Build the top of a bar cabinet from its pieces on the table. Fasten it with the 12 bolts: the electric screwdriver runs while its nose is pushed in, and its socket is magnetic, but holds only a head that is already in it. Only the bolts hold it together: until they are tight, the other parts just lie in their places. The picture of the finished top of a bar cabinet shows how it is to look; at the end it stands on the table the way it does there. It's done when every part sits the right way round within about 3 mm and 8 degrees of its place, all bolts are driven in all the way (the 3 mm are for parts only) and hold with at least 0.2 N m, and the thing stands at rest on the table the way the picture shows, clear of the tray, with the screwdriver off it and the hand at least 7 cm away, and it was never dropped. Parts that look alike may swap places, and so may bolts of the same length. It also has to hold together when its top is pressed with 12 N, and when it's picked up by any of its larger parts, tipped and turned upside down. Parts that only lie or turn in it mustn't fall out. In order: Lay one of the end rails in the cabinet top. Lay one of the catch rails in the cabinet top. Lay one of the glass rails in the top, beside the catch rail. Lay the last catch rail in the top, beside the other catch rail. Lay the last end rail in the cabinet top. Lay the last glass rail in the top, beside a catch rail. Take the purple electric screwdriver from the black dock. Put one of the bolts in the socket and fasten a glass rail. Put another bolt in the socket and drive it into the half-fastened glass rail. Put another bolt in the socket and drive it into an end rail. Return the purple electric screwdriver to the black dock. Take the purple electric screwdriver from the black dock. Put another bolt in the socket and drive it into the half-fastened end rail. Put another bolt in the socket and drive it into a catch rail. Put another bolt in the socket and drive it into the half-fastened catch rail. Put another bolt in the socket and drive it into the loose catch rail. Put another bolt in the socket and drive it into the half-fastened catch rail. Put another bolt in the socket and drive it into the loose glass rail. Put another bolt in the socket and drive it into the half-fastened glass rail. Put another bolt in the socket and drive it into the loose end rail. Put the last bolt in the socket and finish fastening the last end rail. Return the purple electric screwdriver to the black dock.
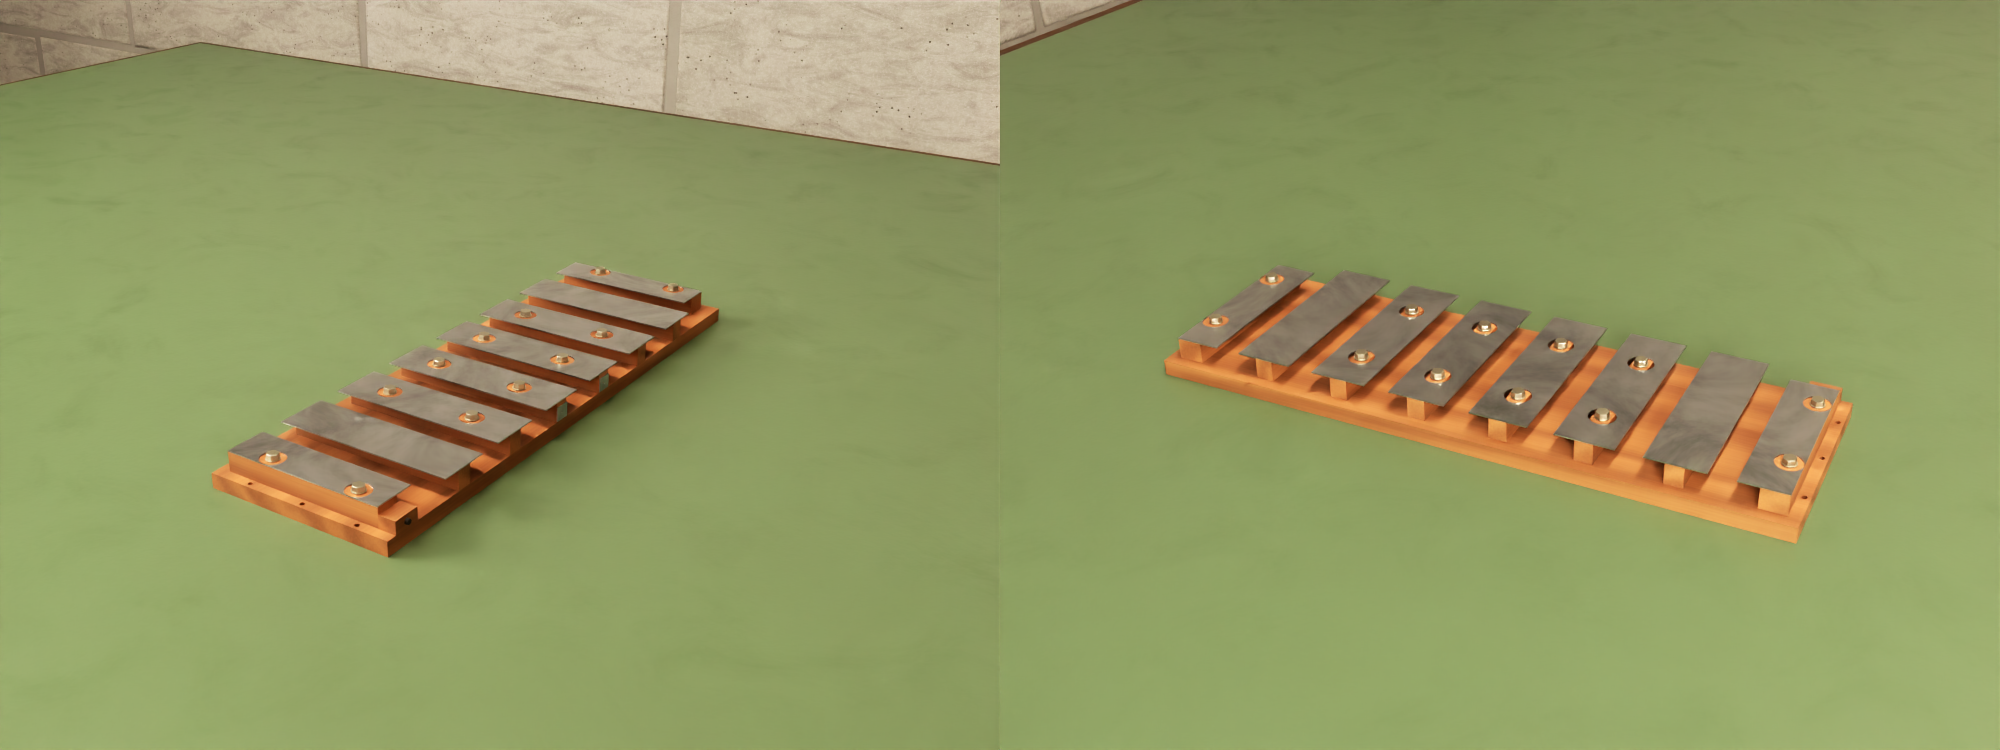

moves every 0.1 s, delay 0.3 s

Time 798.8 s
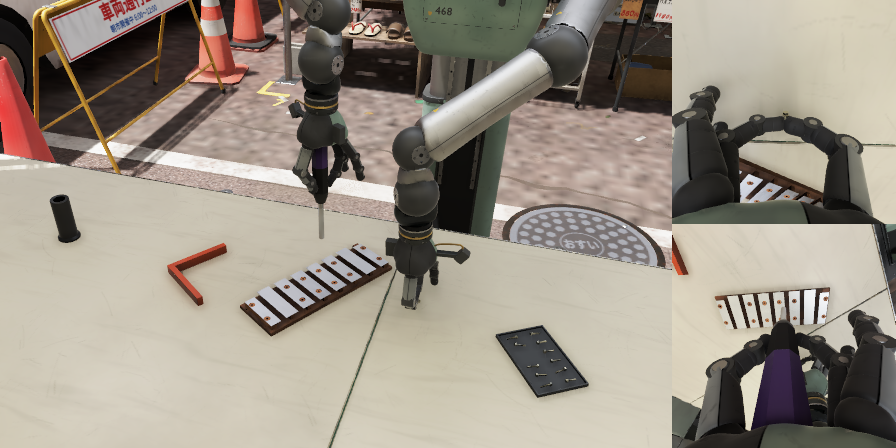C533 R492648506500600499575500566022t500479644i523577645m500518645r477578645e455542562 L536695477506600498469500405000t500508629i523423645m500495630r477423645e591586507

R517496490500502501500 L507489500503466517500
R519497489500503501500 L508493500506459520500
R520496489500503500500 L507495499511456522500e563522494
R518495490500503500500 L507496499514456523500
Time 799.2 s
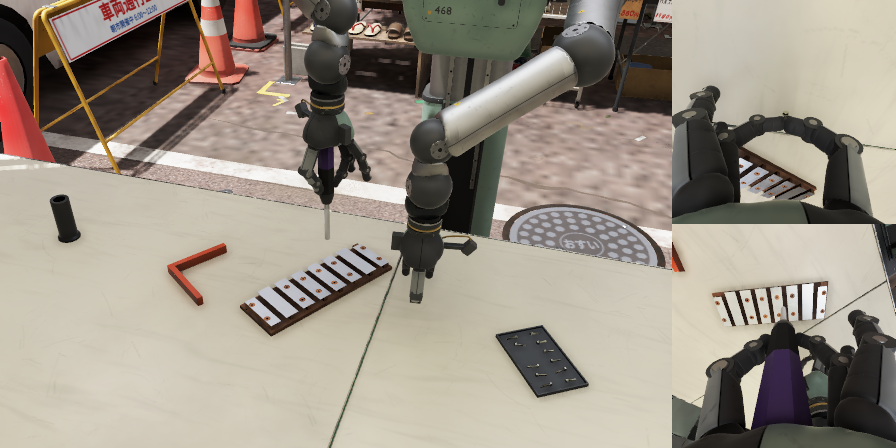C533 R497647503500600500577500564022t500479644i523577645m500518645r477578645e460541557 L537690477492600498497498400000t500508629i523423645m500495630r477423645e610586500

R517495491500503500500 L508497500518456523500
R518495490500503500500 L508497500522457523500
R518496491501503500500 L508497499525459523500
R519496491500504500500 L507498499528462523500i500497499r500497499
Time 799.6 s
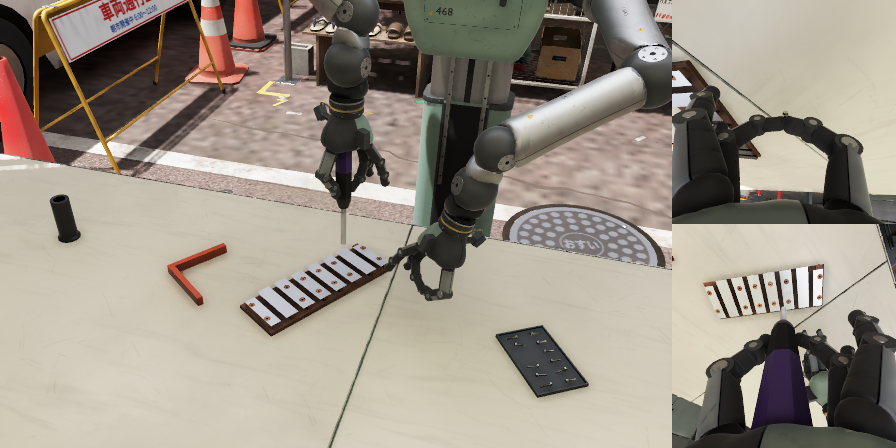C533 R504646499499600500580500561022t500479644i523577645m500518645r477578645e464542553 L539688476465594498551517416000t500508629i523423645m500495630r477423645e631594499

R518496490500503500500 L506498500531465523500i500495498r500495498e533529525
R518495489500503500500 L506498500534467523500i500496498
R518495490500503500500 L506498499537470523500i500500499m500506497r500499500
R519497491500503501500 L506498500540473523500i500502501r500502501
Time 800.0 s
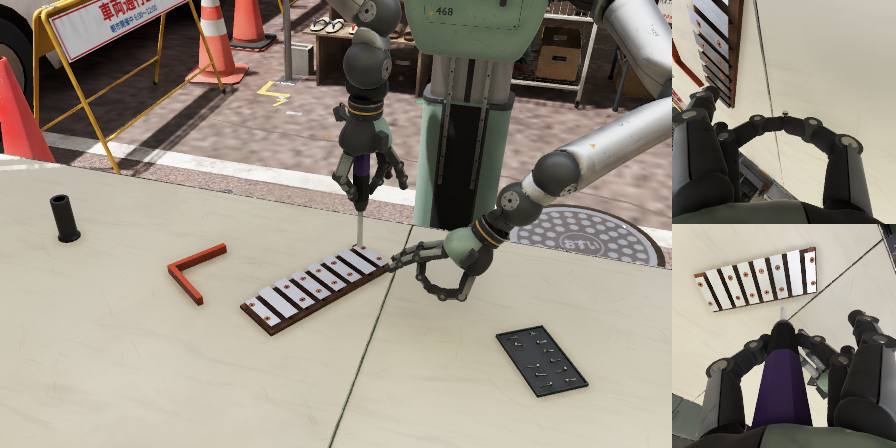C533 R512645494499600501583500556022t500479644i523577645m500518645r477578645e471542548 L542687475436577498574561474000t500508629i523422645m500495630r477422645e653608508

R518497491500503501500 L505498500542477523500t500496498i500503501r500503502
R518497491500503500500 L505499500543480523500r500503501
R517496491500503500500e521500490 L504499500545484523500i500502501
R517495491500503500500 L503499501545488522500
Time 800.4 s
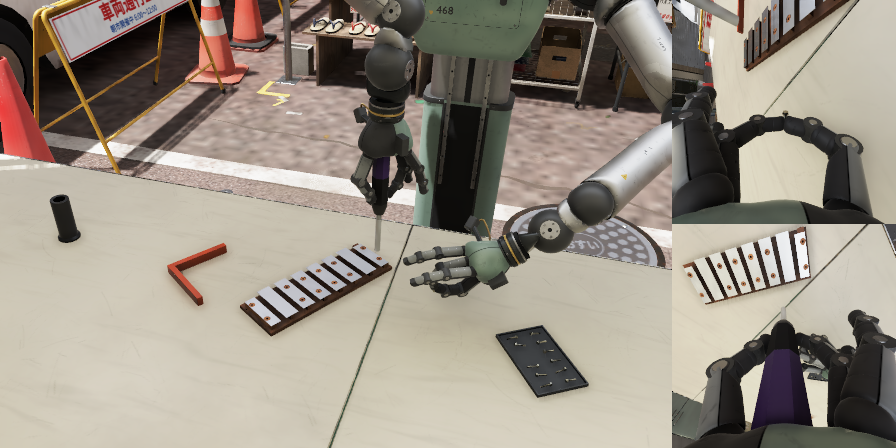C533 R520644489499600501585500553022t500479644i523577645m500518645r477578645e479543543 L544685475414551498545578544000t500508629i523420644m500495630r477419644e662620520

R517495490500503500500 L503498501540492519500
R517496490500503500500 L502498501534496516500
R517497491 L501498501523498512500
R517498491500501500500 L500499502514499507500
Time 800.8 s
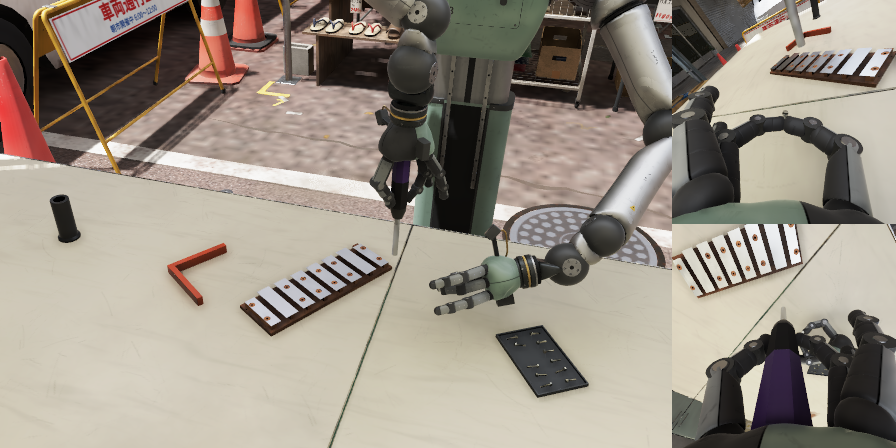C533 R529643484499600502588500548022t500479644i523577645m500518645r477578645e489543538 L546684474401516498503531595000t500508629i523422645m500495631r477422645e658634532

R517499491 L500499502506500503500
R518500490
R518501491 Lt500497498i500499500m500504497r500499500
R517502492499501500500 L499499501500500500500i500496498r500497499
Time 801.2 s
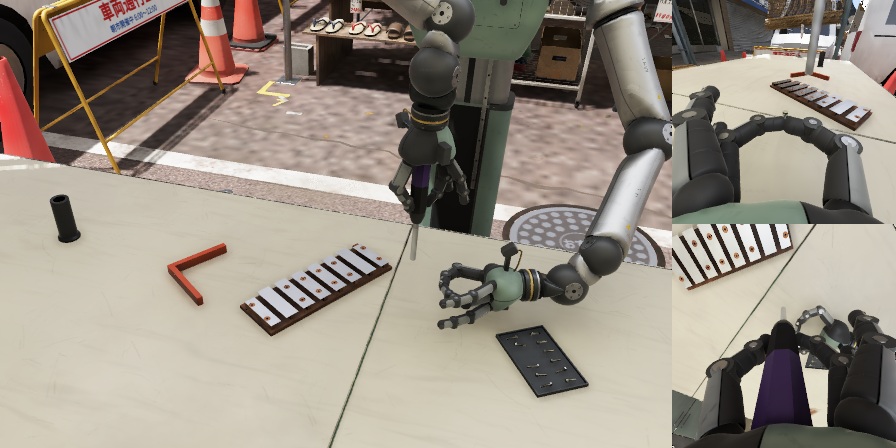C533 R537642480499600502589500546022t500479644i523577645m500518645r477578645e498545535 L547684474400500498498500600000t500508629i523422645m500495630r477422645e653637533

R513503493 Li500495498r500496498
R509503494 Li500495498r500496498
R505503497 Li500497498r500496498
R503503500 Li500498499
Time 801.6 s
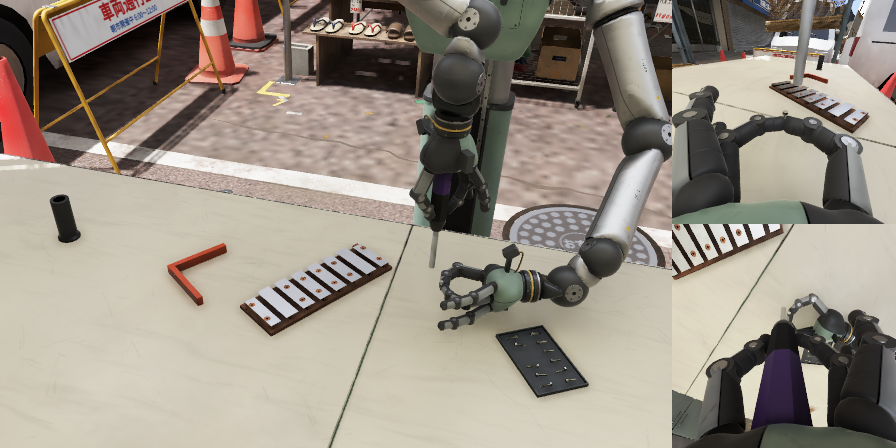C533 R544643476498600502589500545022t500479644i523577645m500518645r477578645e505547533 L547684474400500498498500600000t500508629i523421645m500495630r477420644e653637533

R500502501
R499501501
hold
hold
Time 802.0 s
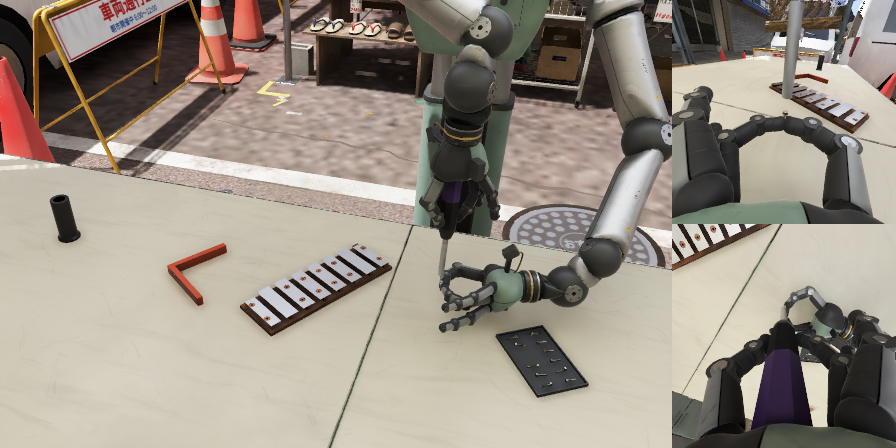C533 R548645473498600502589501545022t500479644i523577645m500518645r477578645e510550532 L547684474400500498498500600000t500508629i523416642m500495630r477416642e653637533

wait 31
Lm500504498
hold
hold
hold
hold
hold
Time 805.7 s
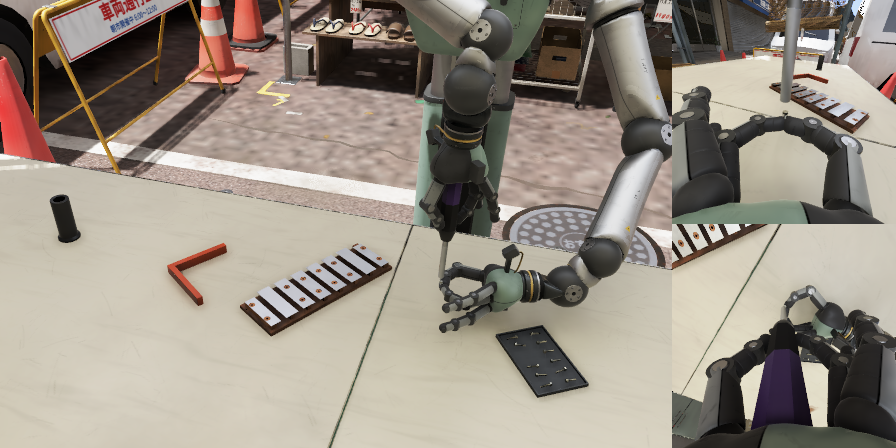C533 R548646473498600502589501545022t500479644i523577645m500518645r477578645e510550532 L547684474400500498498500600000t500508629i523415642m500495630r477416642e653637533

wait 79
Lm500503498
hold
hold
hold
hold
hold
hold
hold
hold
hold
hold
hold
hold
hold
hold
hold
hold
hold
hold
hold
hold
hold
hold
hold
hold
hold
hold
hold
hold
hold
hold
hold
hold
hold
hold
hold
hold
hold
hold
hold
hold
R499499502
hold
R500500502
R501500502500501500500
R501500502 L499498501
R500500502500501499500 Lt500497497
hold
hold
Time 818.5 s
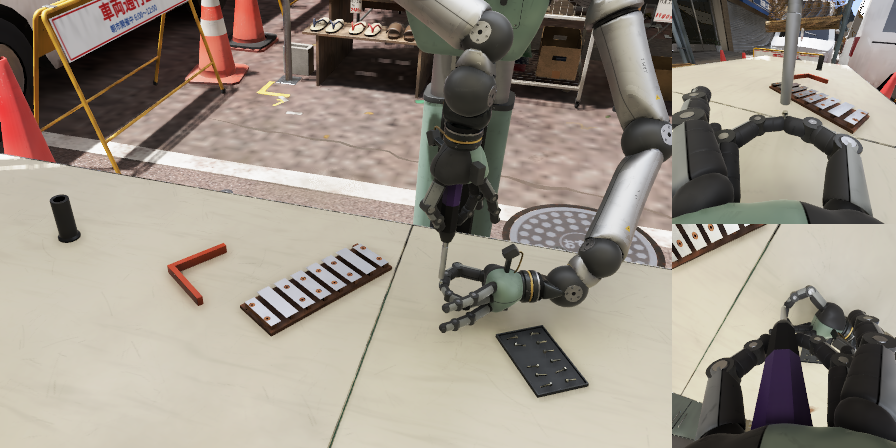C533 R548647473498600502590501544022t500479644i523577645m500518645r477578645e510551532 L547684474400500498498500600000t500508629i523415642m500495630r477416642e653637533

Lt500497498m500503499
hold
hold
hold
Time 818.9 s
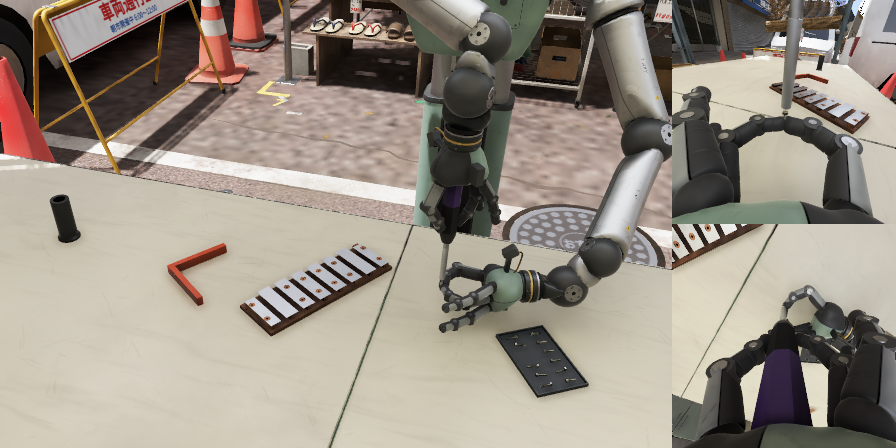C533 R548647473499600502590500544022t500479644i523577645m500518645r477578645e509551532 L547684474400500498498500600000t500508629i523415642m500495630r477416642e653637533

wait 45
R499500501
R499502501
R499503502
R500503502
hold
Rm500465481
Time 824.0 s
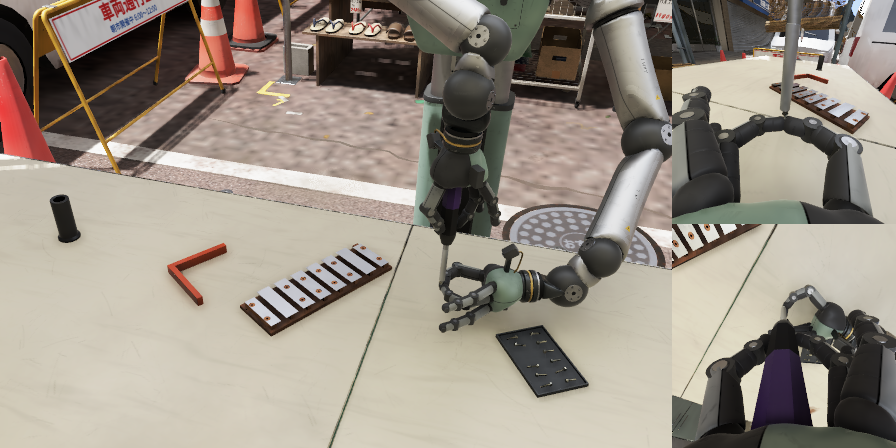C533 R548649473499600502590500544022t500479644i523577645m500518645r477578645e510552532 L547684474400500498498500600000t500508629i523415642m500495630r477416642e653637533

hold
hold
R499499502
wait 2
Lt500496497
Li500502501m500504498r500502501
Li500503502r500504502
Li500504502r500505502
Lr500504502
Lr500503501
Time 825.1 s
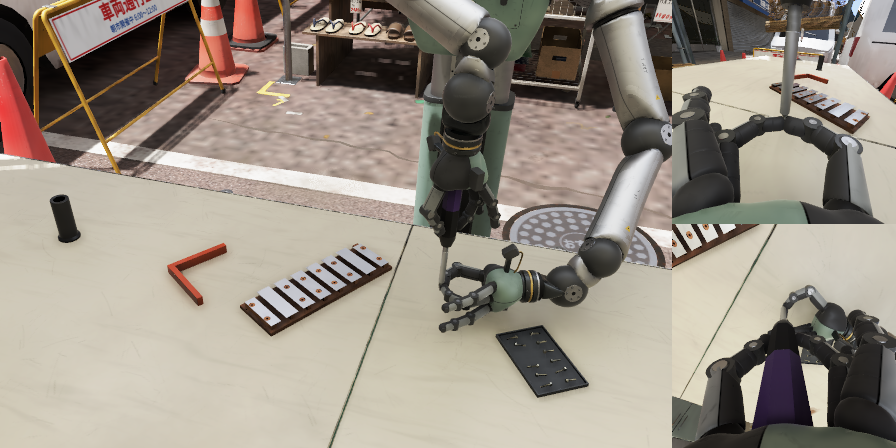C533 R548649473499600502590500544022t500479644i523577645m500518645r477578645e510552532 L547684474400500498498500600000t500508629i523416643m500495630r477417643e653637533

Li500502501
Li500502501
hold
hold
Li500501500
hold
Li500501500
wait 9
R500497502
R500496502
hold
L500499502
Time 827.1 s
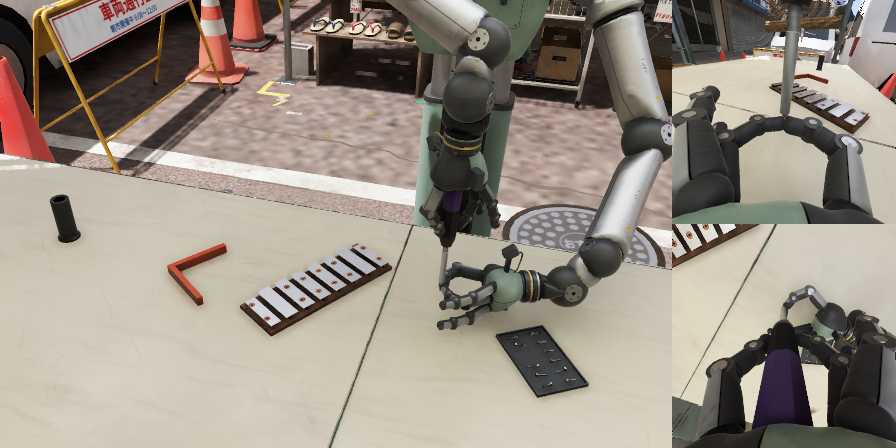C533 R548649473499600502590500544022t500479644i523577645m500518645r477578645e510552532 L547684474400500498498500600000t500508629i523422645m500495630r477422645e653637533

hold
hold
hold
hold
hold
